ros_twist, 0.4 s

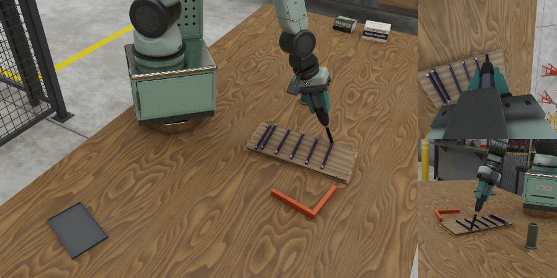R 249 400 150, 16 40 -90, 62 67 41, 30. Camera 1068 -147 809, -74 19 -65, 24 97 1

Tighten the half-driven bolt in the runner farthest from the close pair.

twist: {linear: {x: 0.001, y: 0.008, z: 0.022}, angular: {x: -0.06, y: 0.01, z: -0.02}}
gripper: {position: 0.000}
